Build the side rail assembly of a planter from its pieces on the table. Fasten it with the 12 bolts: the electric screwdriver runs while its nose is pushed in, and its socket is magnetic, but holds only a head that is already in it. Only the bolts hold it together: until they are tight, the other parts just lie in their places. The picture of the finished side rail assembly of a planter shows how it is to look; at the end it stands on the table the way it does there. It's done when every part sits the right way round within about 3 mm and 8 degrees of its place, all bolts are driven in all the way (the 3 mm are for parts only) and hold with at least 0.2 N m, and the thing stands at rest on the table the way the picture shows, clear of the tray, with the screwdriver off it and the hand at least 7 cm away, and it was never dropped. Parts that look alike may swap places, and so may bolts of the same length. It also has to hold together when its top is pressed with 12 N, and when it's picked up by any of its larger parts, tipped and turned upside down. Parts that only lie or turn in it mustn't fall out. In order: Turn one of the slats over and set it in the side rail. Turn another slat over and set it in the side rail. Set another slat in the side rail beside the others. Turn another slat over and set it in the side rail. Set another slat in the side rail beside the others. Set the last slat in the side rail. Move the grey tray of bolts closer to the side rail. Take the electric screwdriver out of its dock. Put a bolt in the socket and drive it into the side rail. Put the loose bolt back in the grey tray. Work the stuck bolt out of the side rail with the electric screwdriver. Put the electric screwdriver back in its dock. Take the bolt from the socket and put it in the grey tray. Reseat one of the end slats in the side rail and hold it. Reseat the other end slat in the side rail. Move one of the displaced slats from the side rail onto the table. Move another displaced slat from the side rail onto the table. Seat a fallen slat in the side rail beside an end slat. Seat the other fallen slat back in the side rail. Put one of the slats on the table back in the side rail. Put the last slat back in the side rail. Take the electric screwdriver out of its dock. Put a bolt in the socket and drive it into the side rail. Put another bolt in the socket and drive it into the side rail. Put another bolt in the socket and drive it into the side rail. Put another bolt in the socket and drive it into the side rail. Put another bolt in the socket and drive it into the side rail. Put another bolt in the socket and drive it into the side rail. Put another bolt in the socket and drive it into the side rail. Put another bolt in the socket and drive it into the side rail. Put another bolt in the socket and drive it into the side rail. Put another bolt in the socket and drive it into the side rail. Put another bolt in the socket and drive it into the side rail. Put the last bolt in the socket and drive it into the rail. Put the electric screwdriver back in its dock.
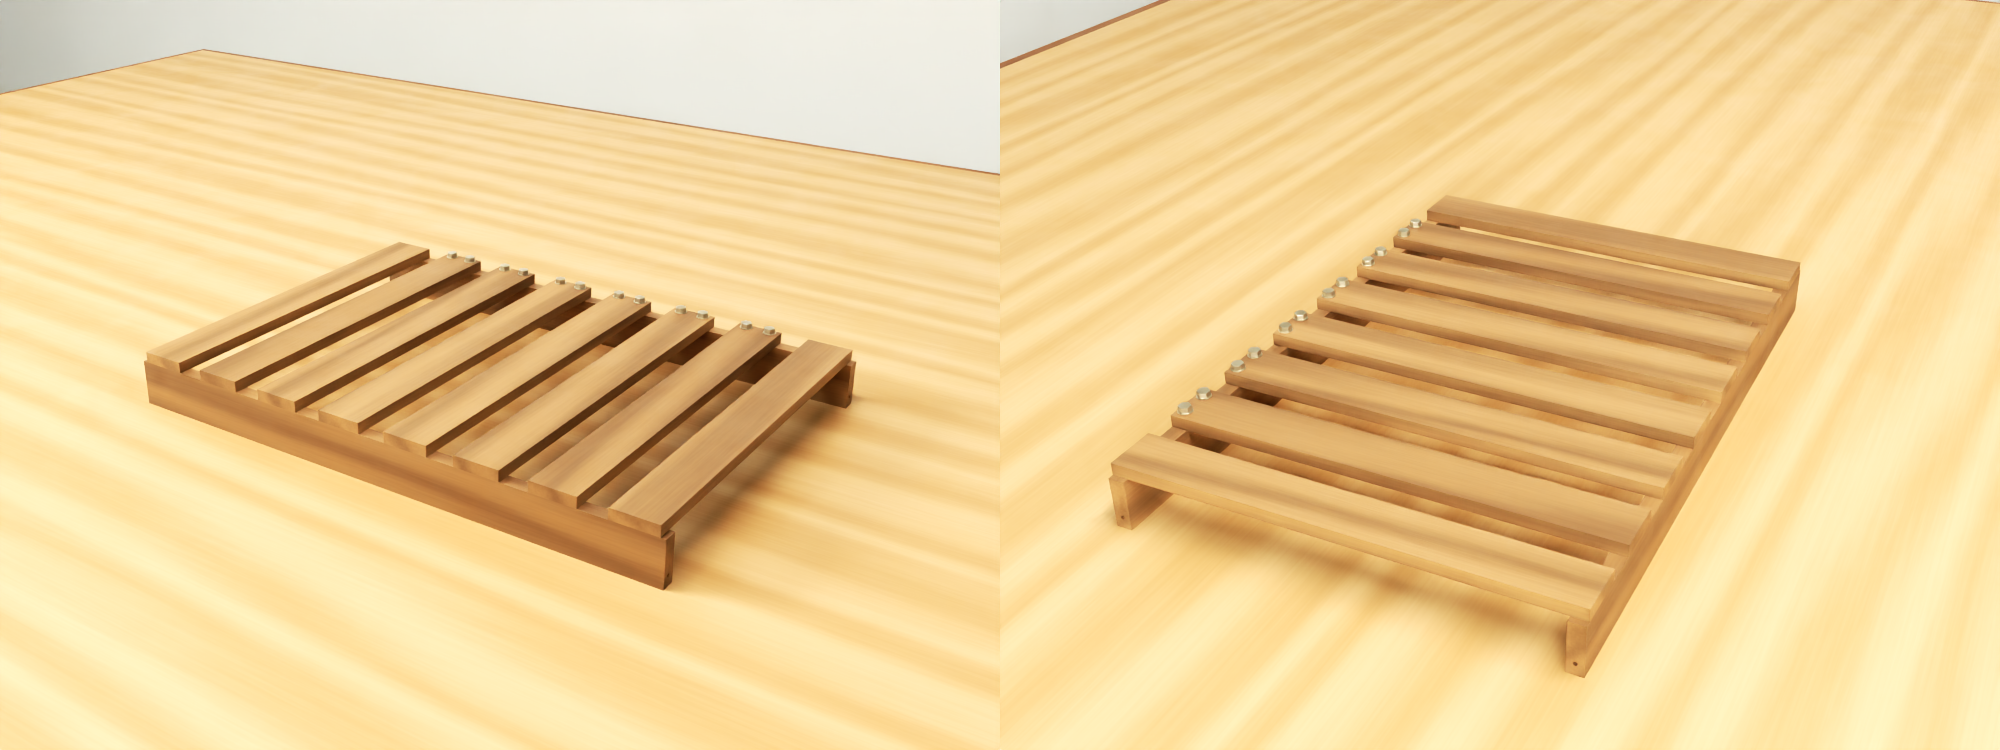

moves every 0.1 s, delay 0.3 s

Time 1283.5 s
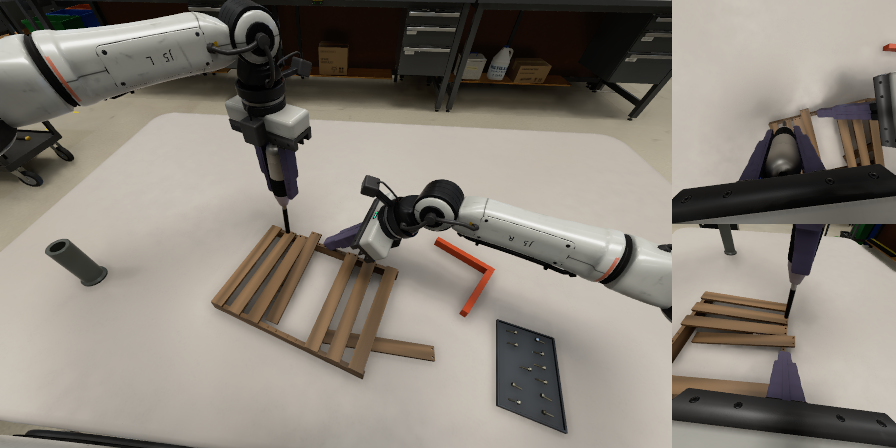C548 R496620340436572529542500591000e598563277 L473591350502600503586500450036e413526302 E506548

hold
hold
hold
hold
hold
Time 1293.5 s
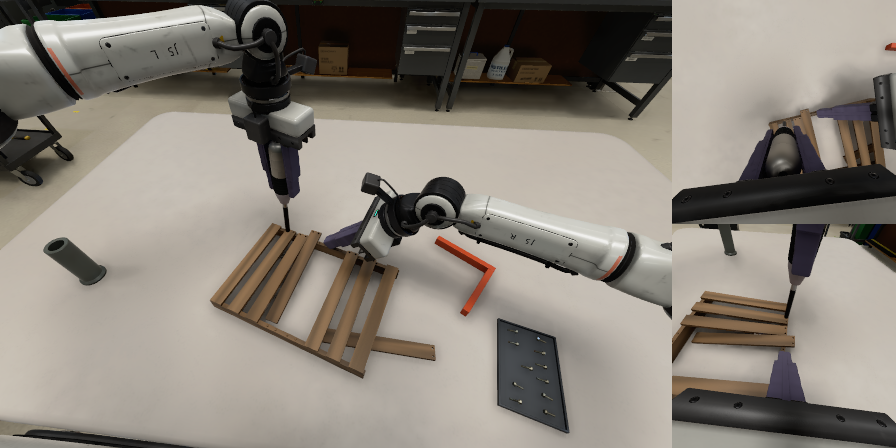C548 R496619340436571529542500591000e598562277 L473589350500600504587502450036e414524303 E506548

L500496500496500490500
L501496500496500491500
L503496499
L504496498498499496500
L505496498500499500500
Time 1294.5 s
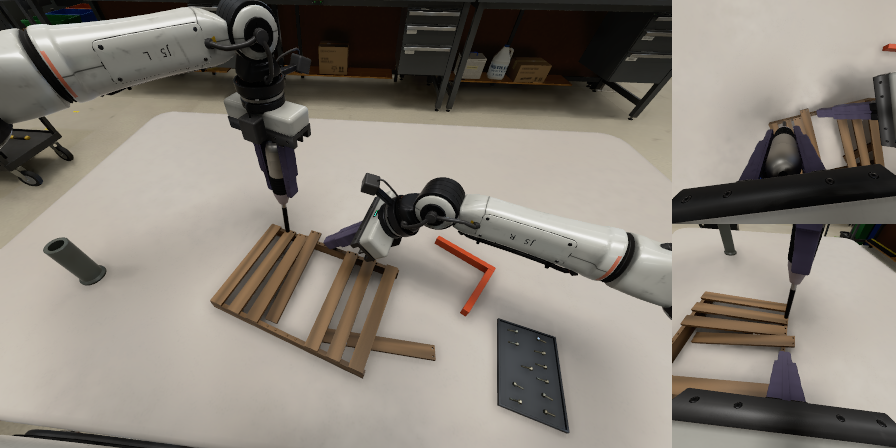C548 R495619340436571529542500591000e598562277 L472590350502600503586500450036e413525302 E506548

L497498501499501498500
L497497501499500498500
hold
hold
hold
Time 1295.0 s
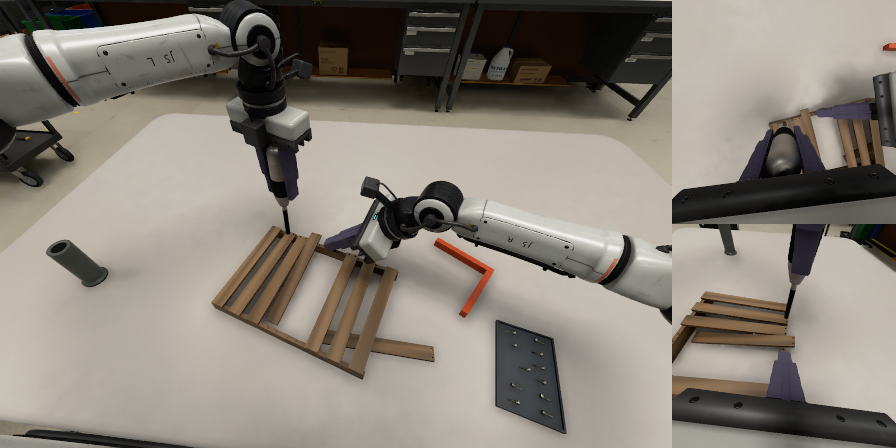C548 R495621340436572529542500591000e598563277 L473591350502600503586500450036e413526302 E506548

hold
hold
hold
hold
hold
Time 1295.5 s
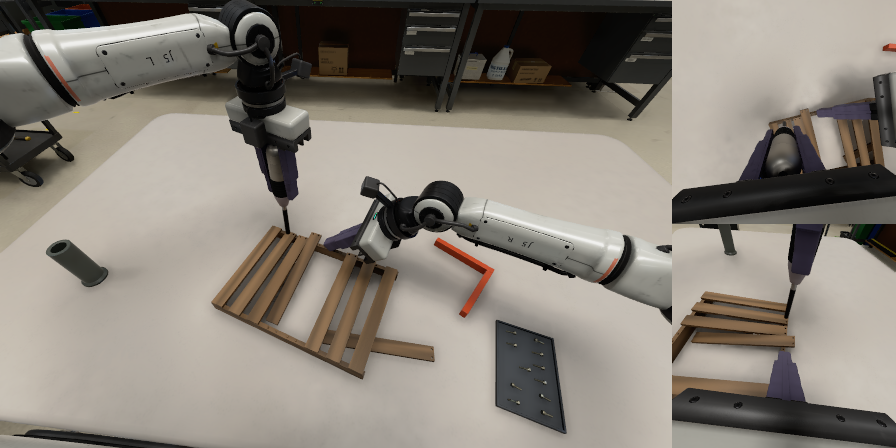C548 R495621340436572529542500591000e598563277 L473591350502600503586500450036e413526302 E506548

hold
hold
hold
hold
hold
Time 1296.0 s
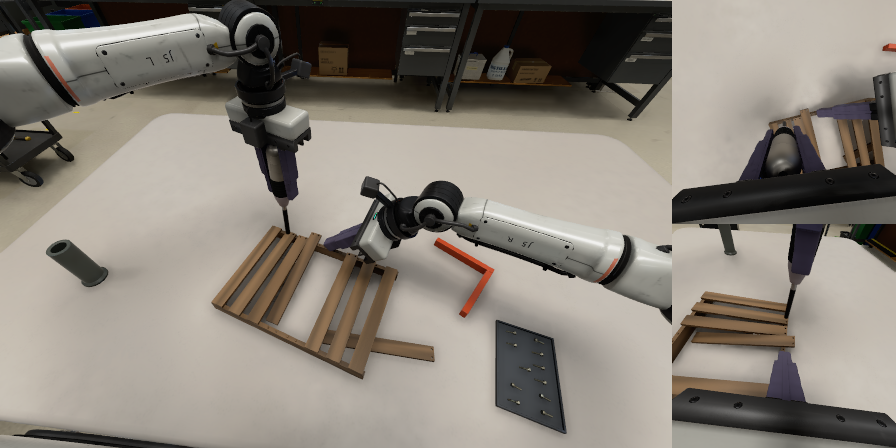C548 R495621340436572529542500591000e598563277 L473591350502600503586500450036e413526302 E506548

hold
hold
hold
L501496500501500502500
L501496499501500503500
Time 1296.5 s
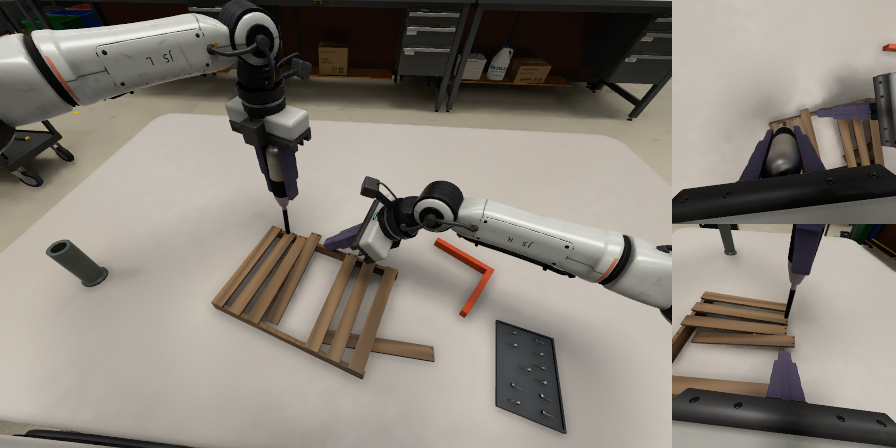C548 R495621340436572529542500591000e598563277 L472591350502600503586500450036e413526302 E506548

L499496500500500499500
L498496501497500494500
L498495501496500492500
L499495500496500490500
L501495499496500491500
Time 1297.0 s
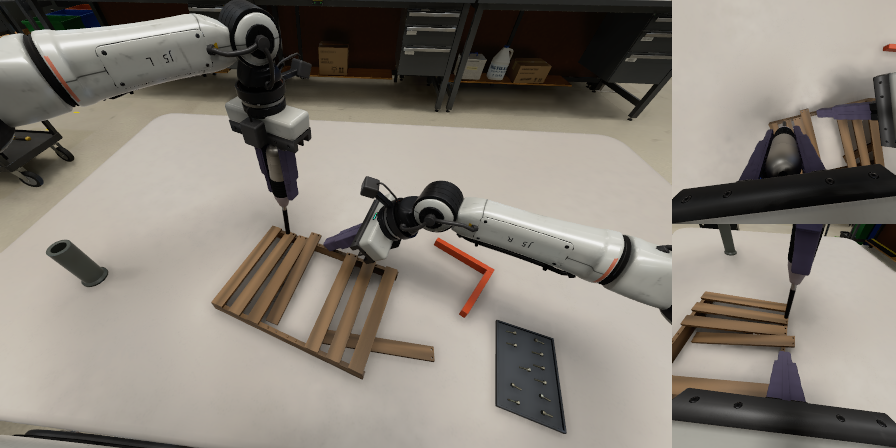C548 R495621340436572529542500591000e598563277 L472591350503600503587499450036e412526302 E506548

hold
L504496498498500496500
L505496498500500499500
L505496498501500503500
L504496498502500505500
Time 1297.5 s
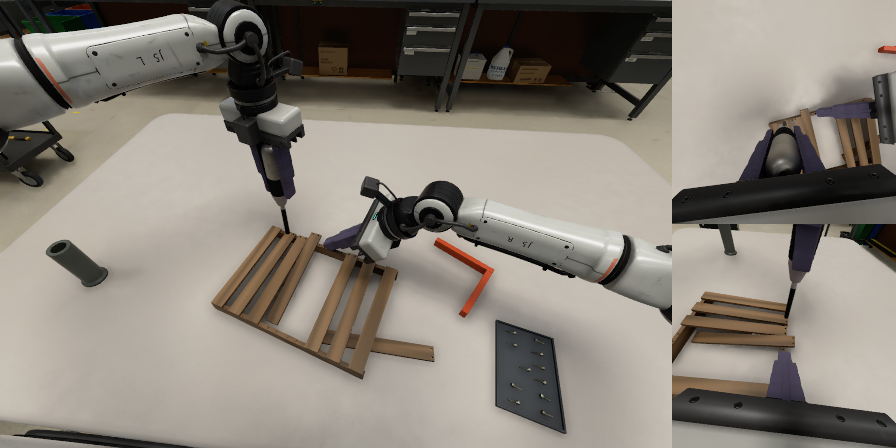C548 R495621340436571529542501591000e598563277 L471591350506600501586496450036e410527302 E506548

L502496499503500506500
L501496499503500506500
L500497500502500504500
L498498500500500501500
L497498501498501497500
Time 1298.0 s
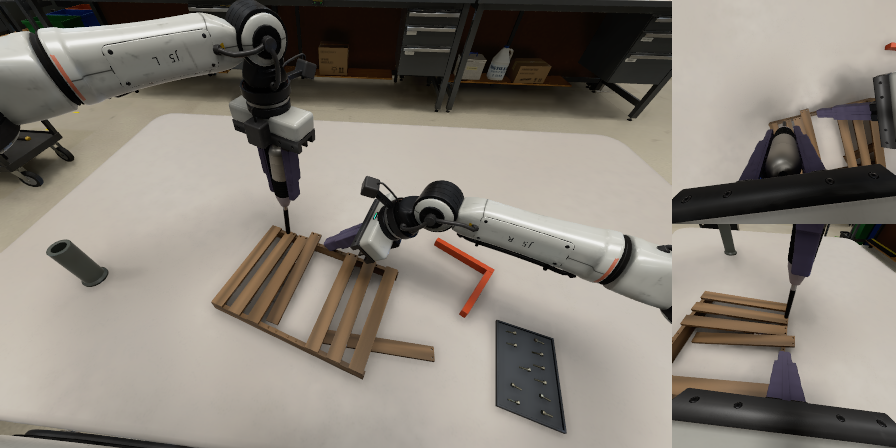C548 R496620340436572529542500591000e598563277 L473591350499600504587503450036e414525303 E506548

L497497501497501493500
L498496501496500491500
L500496501495500490500
L501496500
hold
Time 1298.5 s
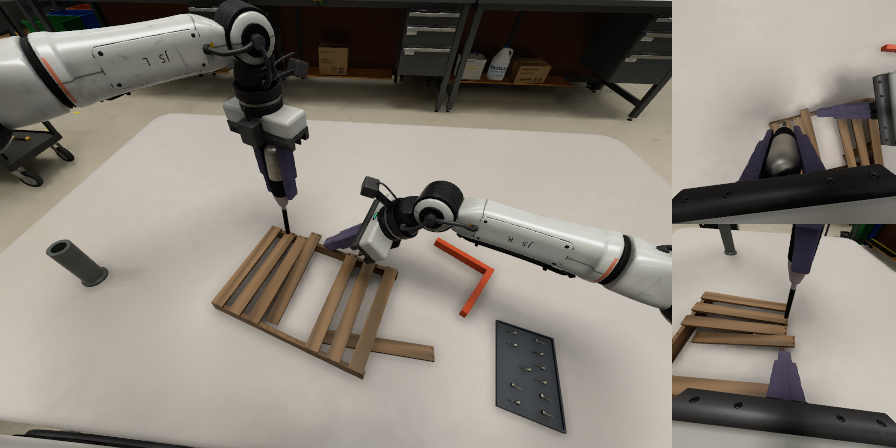C548 R495621340436572529542500591000e598563277 L472591350504600502586497450036e412526302 E506548

L503496498498500496500
L504496498500500499500
L504496498501499503500
L504496498503499505500
L503496499503500506500
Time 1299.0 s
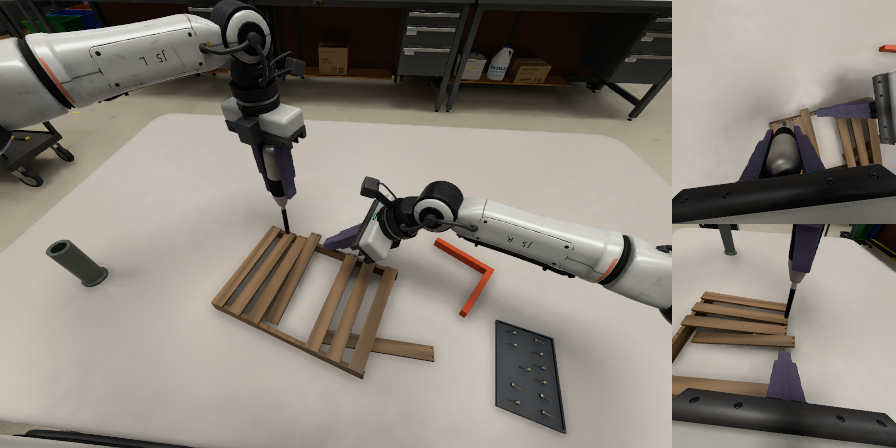C548 R495621340436571529542500591000e598563277 L472591350504600502586497449036e411527302 E506548

L501496500503500506500
L500497500502501504500
L498498501501501501500
L497498501499501497500
L497496501497500493500
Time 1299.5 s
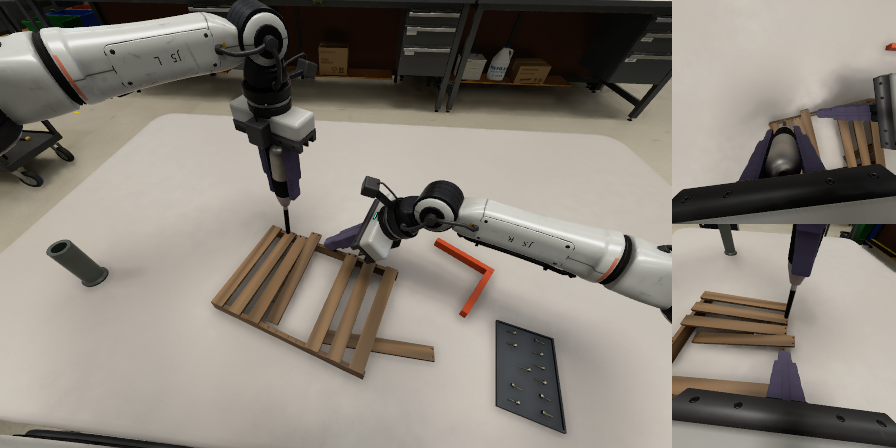C548 R496620340436571529542500591000e598563277 L474591350499600504587503450036e414525303 E506548

L498496501496500491500
L499496501495500490500
hold
hold
L503496499498500496500
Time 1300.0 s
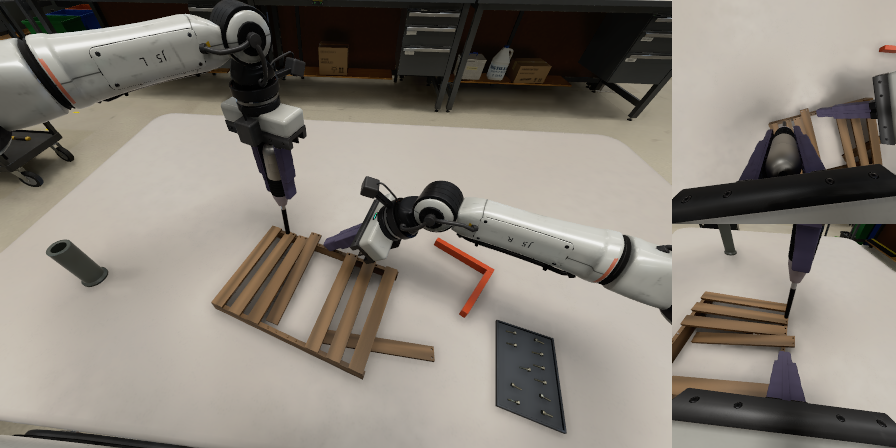C548 R495621340436572529542500591000e598563277 L472591350505600502586497450036e411527302 E506548

L504496498500500499500
L504496498502500503500
L503496499503499505500
L502495500503500506500
L501495500503500506500
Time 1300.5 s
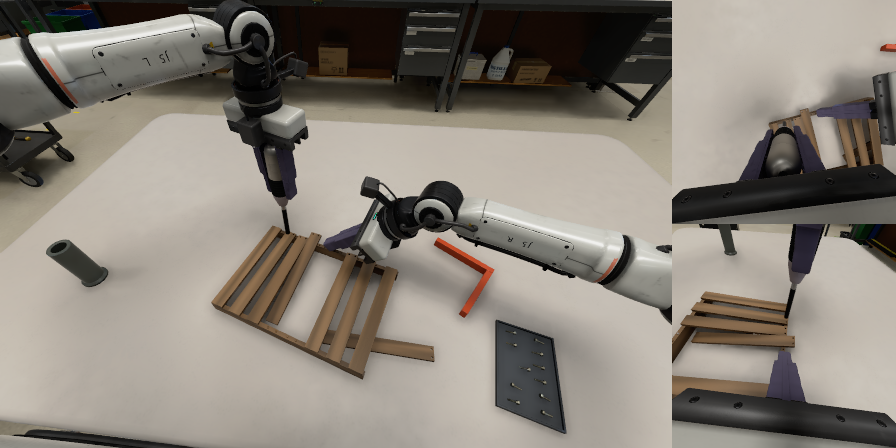C548 R495621340436571529542500591000e598563277 L472591350504600502586498449036e412527302 E506548

L500496500502500504500
L498498501500500501500
L497498501499501497500
L498497501497501494500
L499495501496500491500
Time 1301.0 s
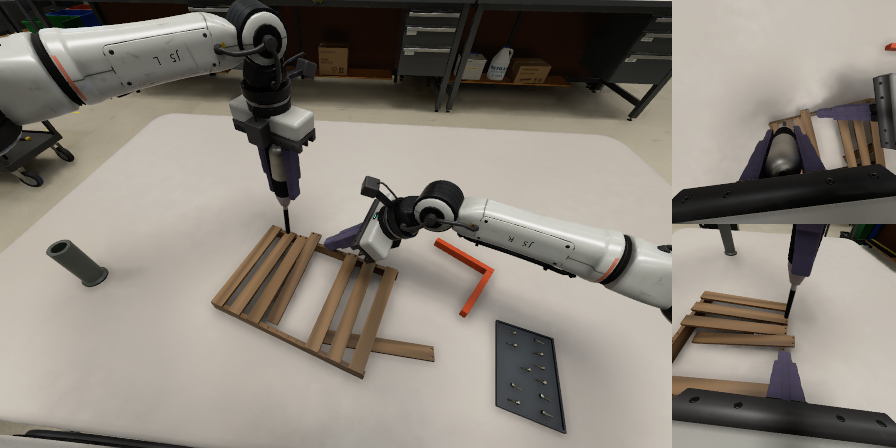C548 R496620340436571529542500591000e598563277 L473591350500600504587502450036e414525303 E506548

L500495500496500490500
L501495499496500491500
hold
L504495498498500496500
L505495498500500499500
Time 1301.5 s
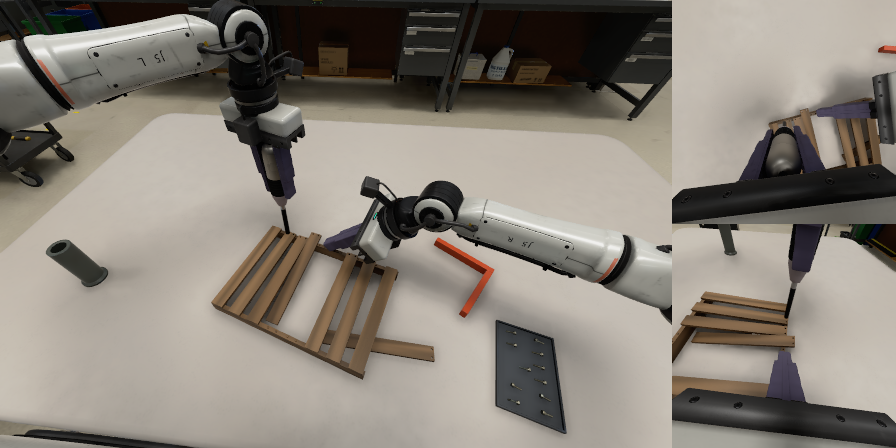C548 R495620340436572529542501591000e598563277 L471591350506600501586496449036e411527302 E506548

L504495498501500503500
L503495499502499505500
L502495499503500506500
L501496500503500506500
L499497501502500504500
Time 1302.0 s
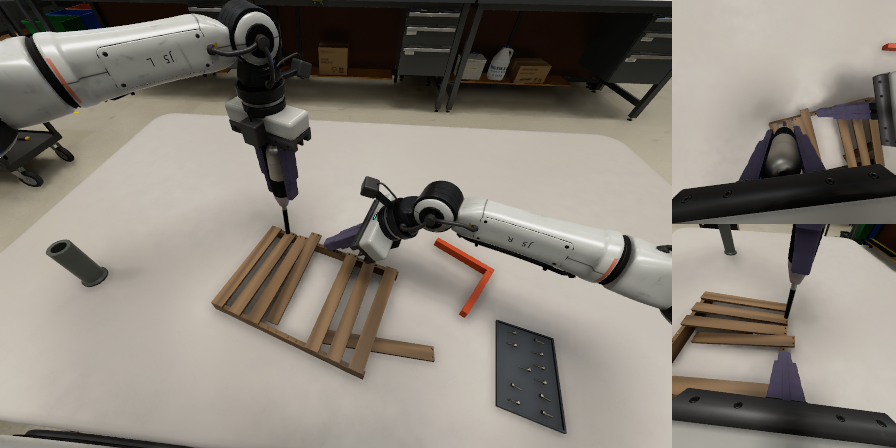C548 R495621340436572529542500591000e598563277 L473591350501600503586500449036e413526302 E506548

L498498501500500501500
L497497502499501497500
L497496501497501493500
L498496500496500492500
L500496500496500491500
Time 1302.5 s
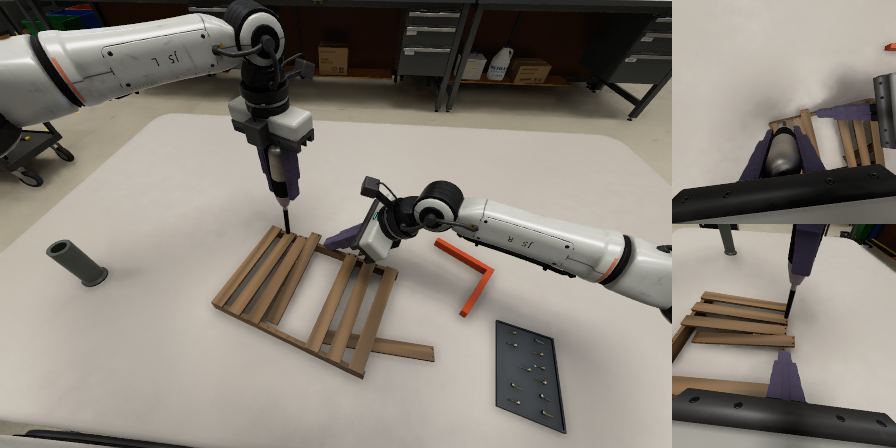C548 R495620340436572529542500591000e598563277 L473591350500600504587502450036e414526303 E506548

L501496499496500491500
hold
L504496498498499496500
L505495498500499500500e502494500
L504495498501500503500
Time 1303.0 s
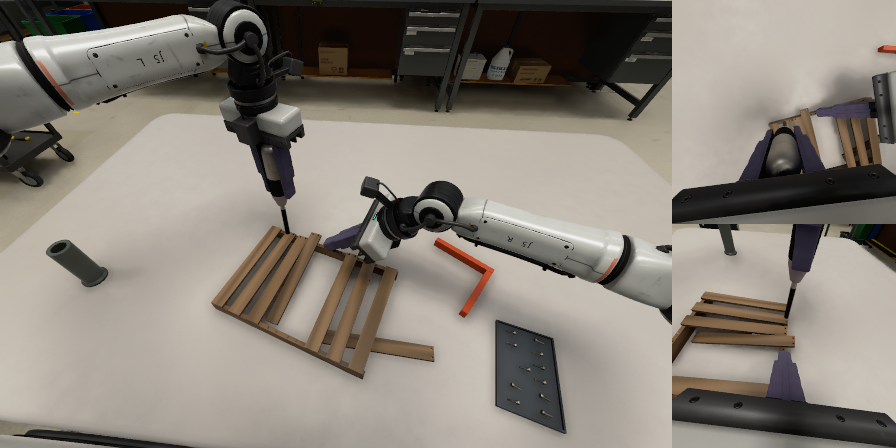C548 R495621340436571529542500591000e598563277 L471591351506600501586495449036e410527302 E506548

L503495498502500505500
L502496499503500506500
L501496500502500506500
L499497500500500501500
L497498501499501497500
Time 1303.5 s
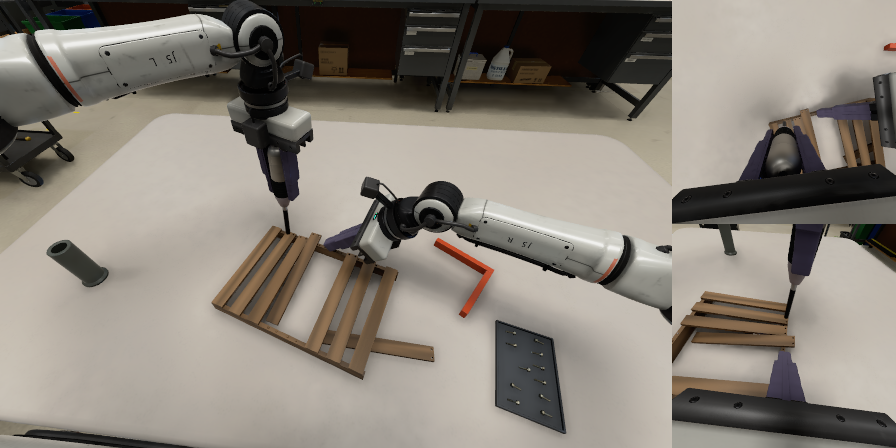C548 R495621340436572529542500591000e598563277 L473591350500600504587502450036e413526302 E506548

L498497500
hold
hold
hold
hold
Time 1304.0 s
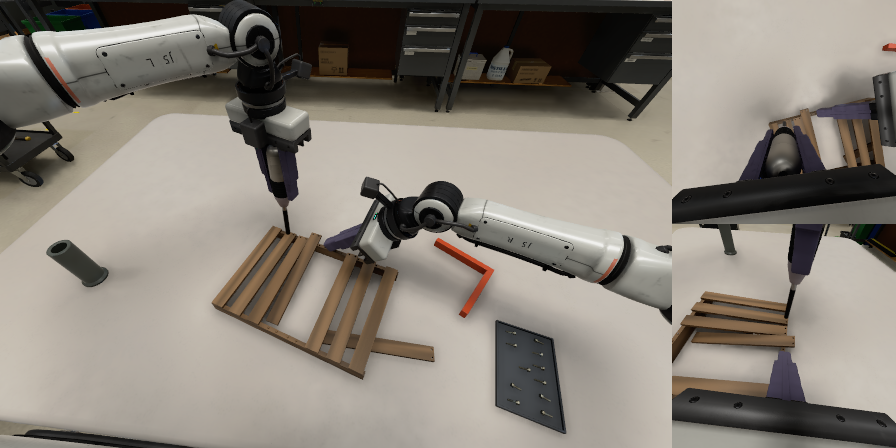C548 R496621340436572529542500591000e598563277 L473591350502600503586500449036e413526302 E506548

hold
hold
hold
hold
hold
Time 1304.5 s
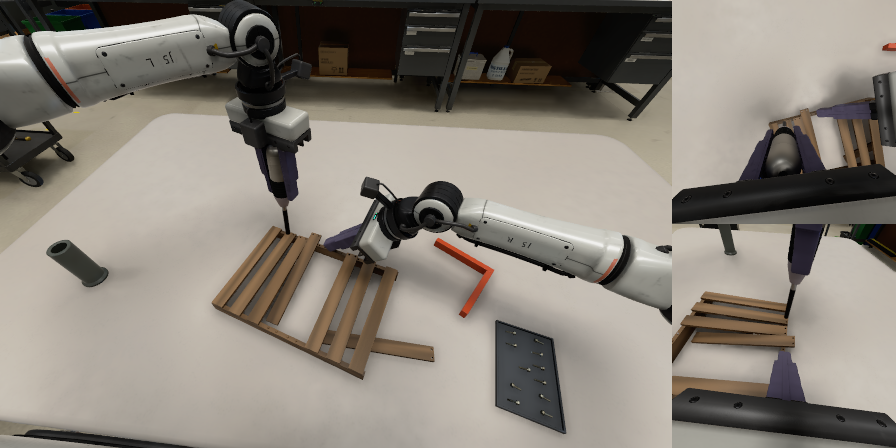C548 R495621340436572529542500591000e598563277 L473592350502600503586500449036e412526302 E506548

hold
hold
hold
hold
hold
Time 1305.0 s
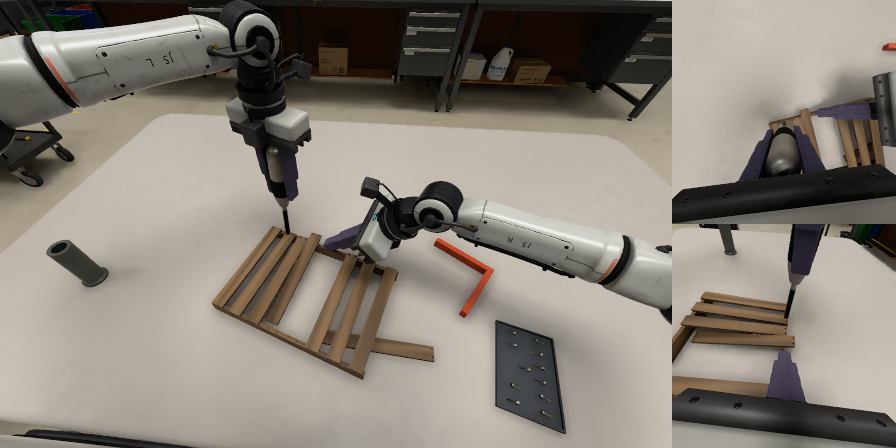C548 R495621340436572529542500591000e598563277 L473592350502600503586500449036e412526302 E506548

hold
hold
L501496500500500502500
L501496500501500503500
L500496500499500499500
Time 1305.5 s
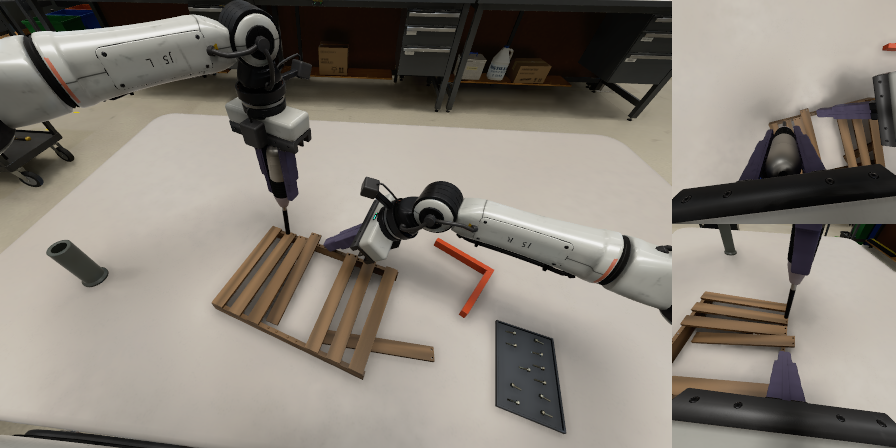C548 R495621340436572529542500591000e598563277 L473592350502600503586500449036e412526302 E506548

L498496501497500494500
L498496500496500492500
L499496500495500490500
hold
hold
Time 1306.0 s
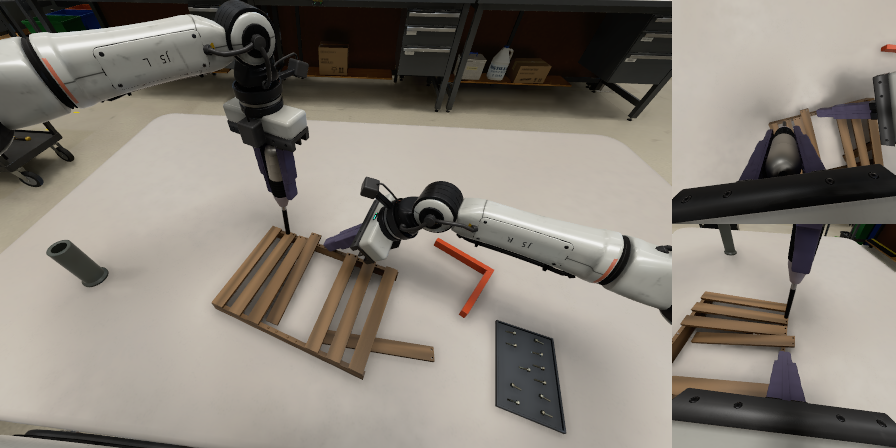C548 R495621340436572529542500591000e598563277 L472592350504600502586497450036e412526302 E506548

L503496498498500496500
L504496498500500499500
L504496498501500503500
L504496498502499506500
L502496499503500506500
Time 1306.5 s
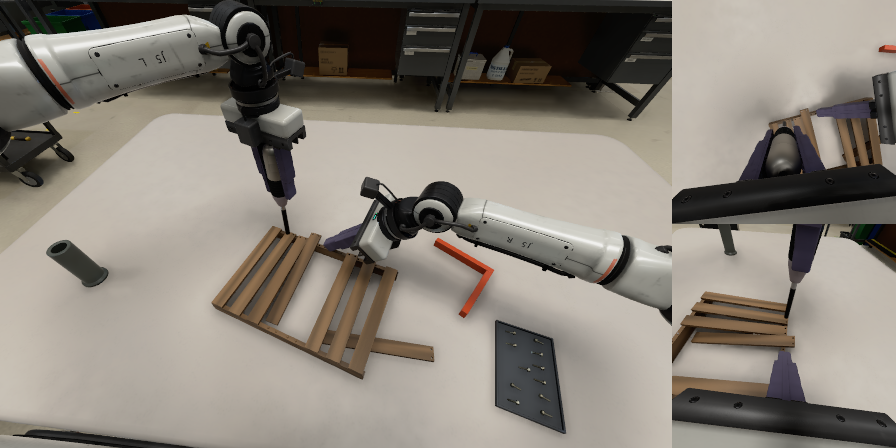C548 R495621340436571529542500591000e598563277 L472592350505600502586497449036e411527302 E506548

L501497500502500506500
L500497500502500504500
L499498500501501501500
L498497501499501497500
L498497501497500494500
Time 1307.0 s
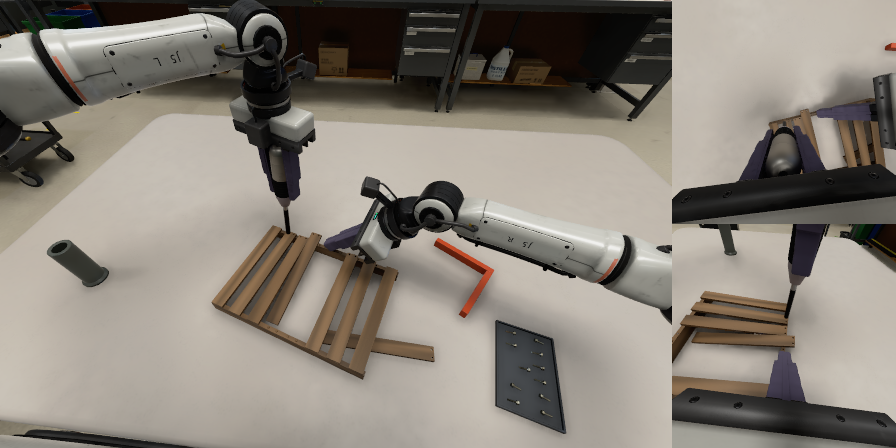C548 R496621340437572529542500591000e598563277 L474591350499600504587503450036e414526303 E506548

L499496501496500491500
L500496500496500490500
L501496499496500491500
L503496499
L504496498498500496500
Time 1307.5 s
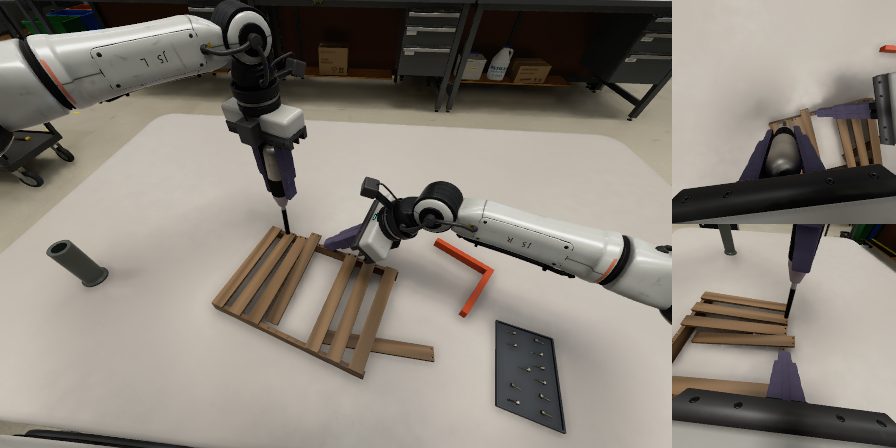C548 R495621340436572529542500591000e598563277 L471591350505600501586496450036e411527302 E506548

L505496498500500499500
L504496498501500503500
L504496499502500505500
L502496499503500506500
L501496500503500506500
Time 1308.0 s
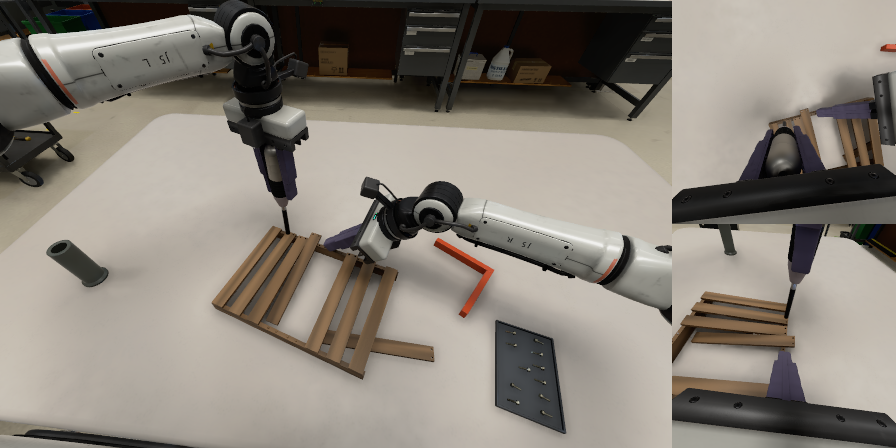C548 R495621340436572529542500591000e598563277 L472592350503600503586499449036e412527302 E506548

L499497500501500504500
L498498501500500501500
L497498501499500497500
L498497501497501494500
L498496501496501491500
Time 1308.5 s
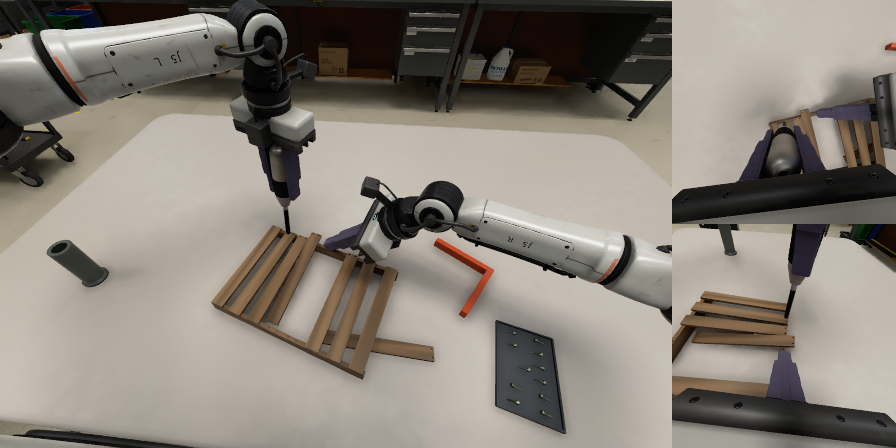C548 R496621340436571529542500591000e598563277 L473591350500600504587502450036e414526303 E506548

L499496501495500490500
L501496500496499491500
L503496499497500493500
L504496498498500496500
L504496498500500499500
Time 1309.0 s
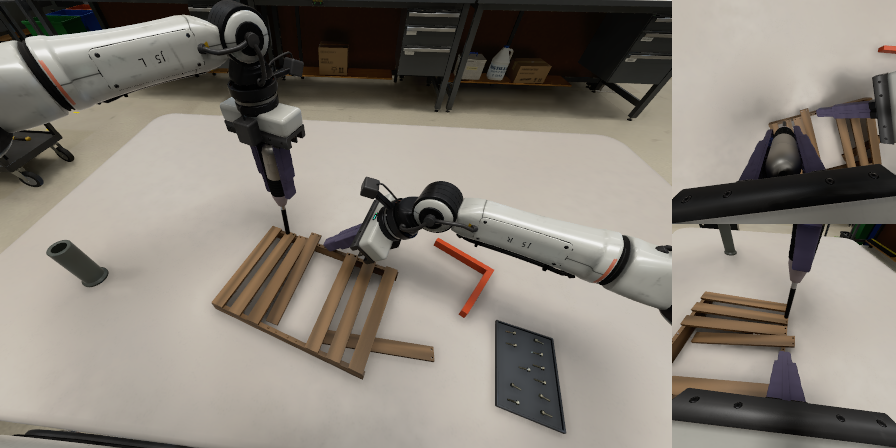C548 R495621340436571529542500591000e598563277 L471591351506600501586495449036e411527302 E506548

L504496498501500503500
L504496498502499505500
L502496499503500506500
L501496500503500506500
L499497501501500504500
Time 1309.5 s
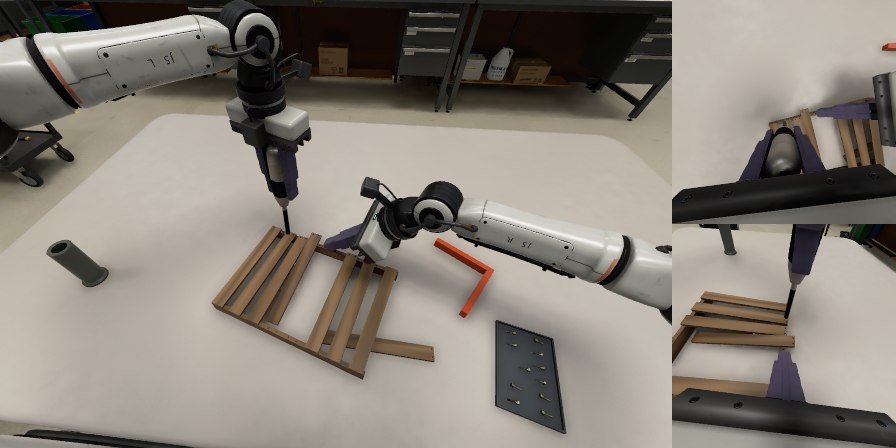C548 R496621340436572529542500591000e598563277 L473592350501600503586501449036e413527302 E506548

L498498502500500501500
L497498501499501497500
L497497501497501494500
L498496501496500491500
L500496500495500490500
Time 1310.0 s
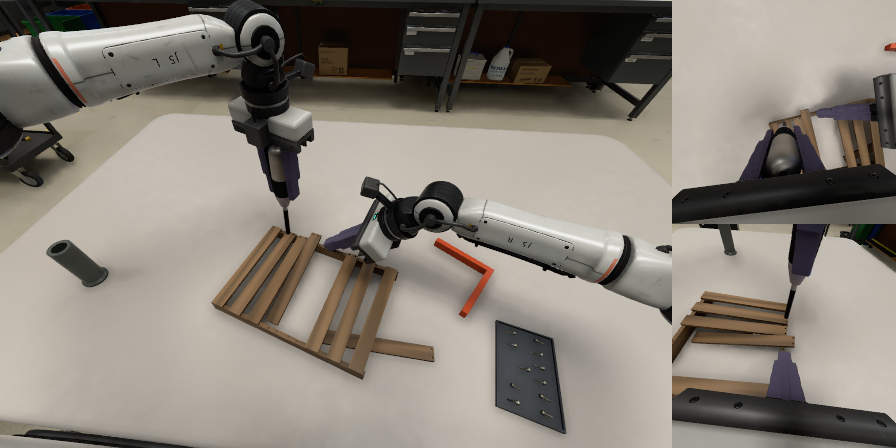C548 R495621340436572529542500591000e598563277 L473592350501600503587501450036e414526303 E506548

L501496499496500491500
L503496499497500493500
L504496498498500496500e498498498
L504496498499499499500
L504496498501499503500
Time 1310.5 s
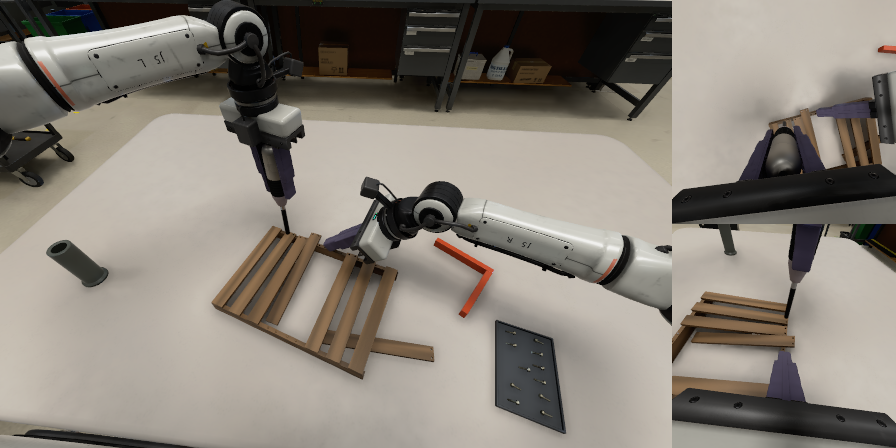C548 R495621340436571529542500591000e598563277 L471591351506600501586496449036e410528302 E506548

L504496498502500505500
L503496498503500506500
L501496499503500506500
L499497500501500504500
L498498500500501501500
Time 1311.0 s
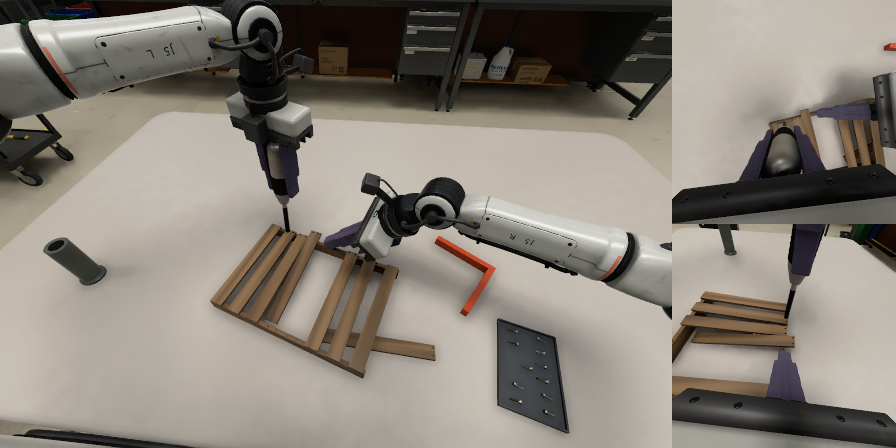C548 R496619340436571529542500591000e598562277 L473590350500600504586502450036e413524302 E506548

L497497500499501497500
L497496501497500493500
L499496501496500491500
L500496500495500490500
hold
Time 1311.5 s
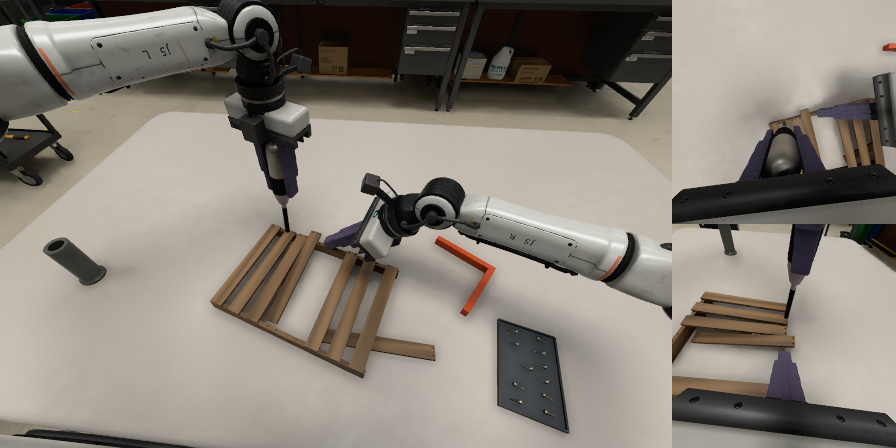C548 R495619340436572529542501591000e598562277 L472590350503600503586499450036e413524302 E506548

hold
L504496498498500496500
L505496498499500499500
L505496498501500503500
L504496499502500505500
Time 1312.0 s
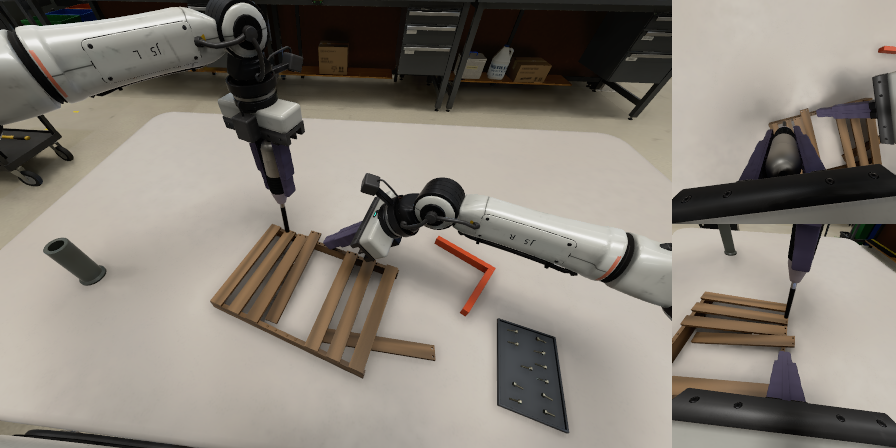C548 R495619340436571529542501591000e598562277 L471590350506600502586496450036e411525302 E506548

L502496499503500506500
L501496500
L499497500501500501500
L498497501499500498500
L498496501499500498500
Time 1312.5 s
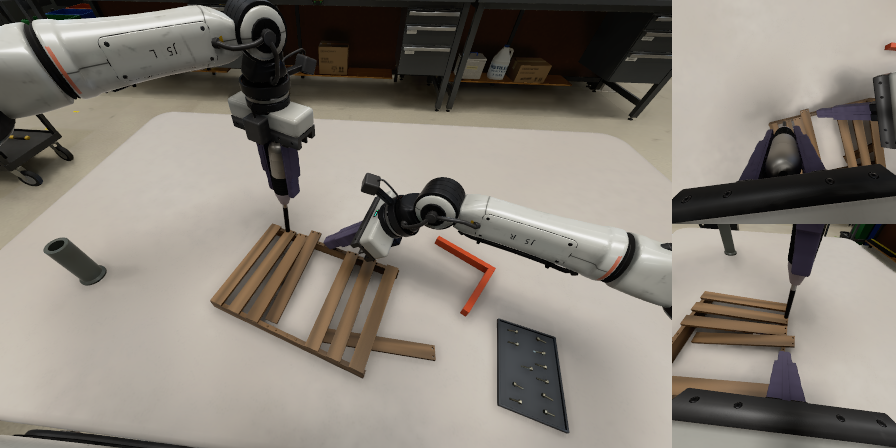C548 R496619340436571529542500591000e598562277 L473589350499600504586503450036e414524303 E506548

L500496500
hold
hold
hold
hold
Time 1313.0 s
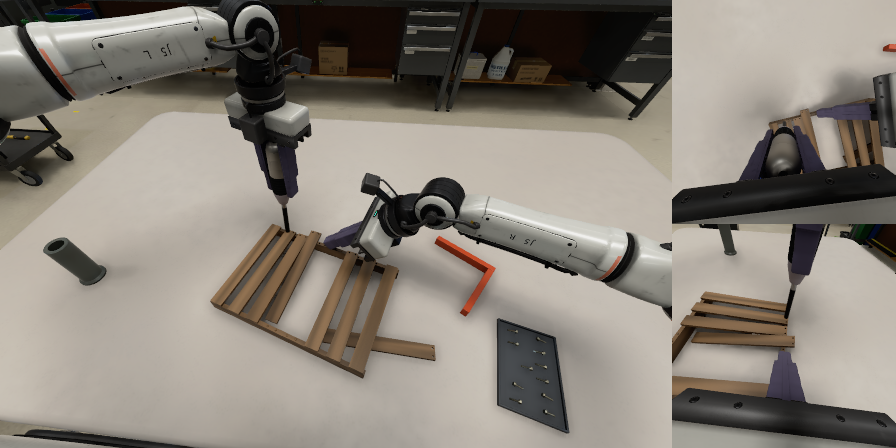C548 R495619340436571529542500591000e598562277 L473590350502600503587500450036e413524302 E506548

hold
hold
hold
hold
hold
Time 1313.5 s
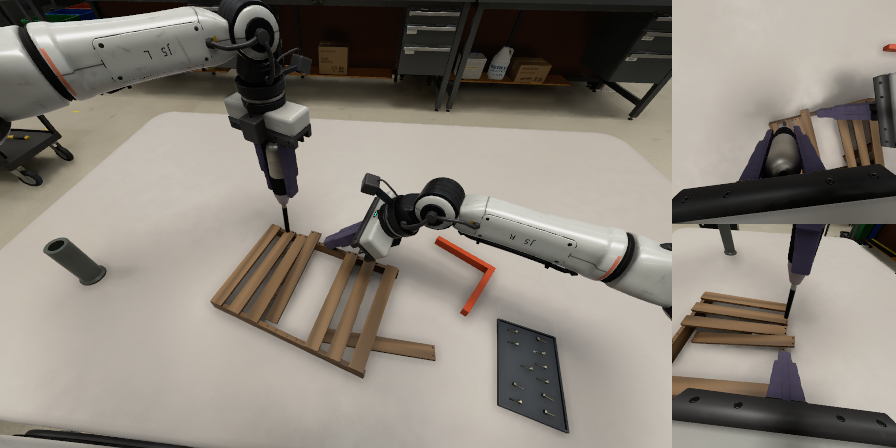C548 R495619340436572529542500591000e598562277 L473590350502600503587500450036e413524302 E506548

hold
hold
hold
hold
hold
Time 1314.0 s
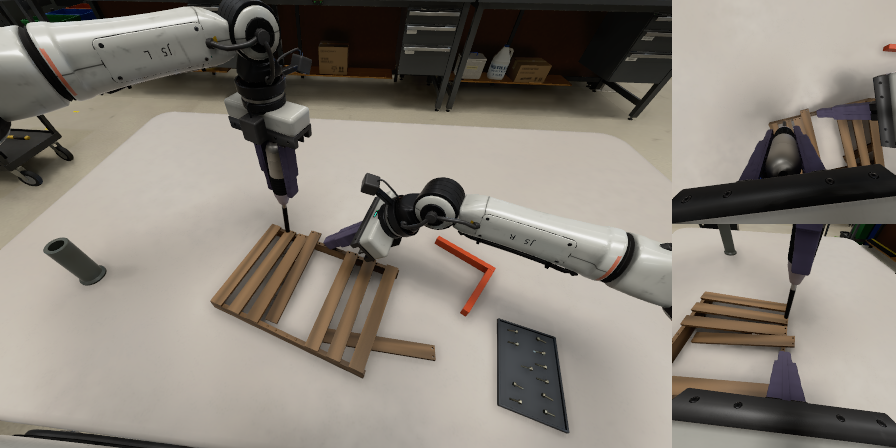C548 R495619340436572529542500591000e598562277 L473590350502600503587500450036e413524302 E506548

hold
hold
hold
hold
hold
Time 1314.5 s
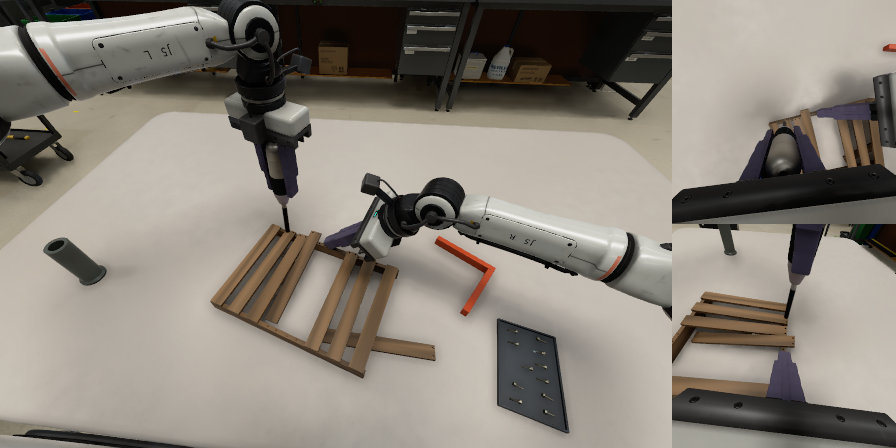C548 R495619340436572529542500591000e598562277 L473590350502600503587500450036e413524302 E506548

hold
hold
hold
hold
hold
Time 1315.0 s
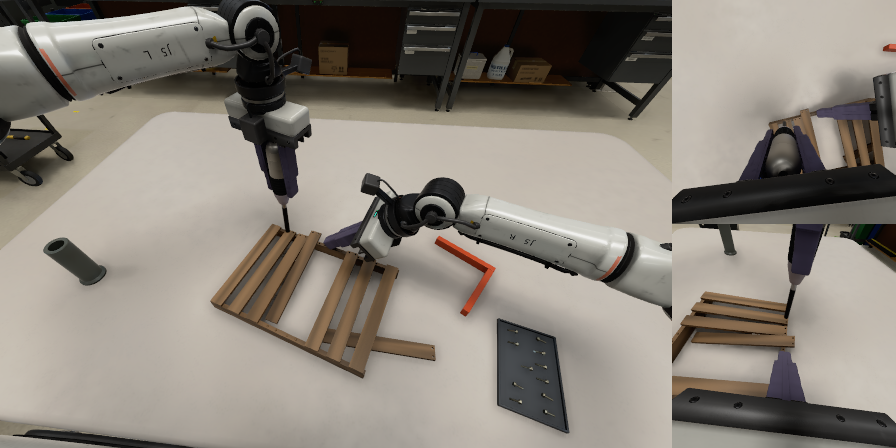C548 R495619340436572529542500591000e598562277 L473590350502600503587500450036e413524302 E506548

hold
hold
hold
hold
hold
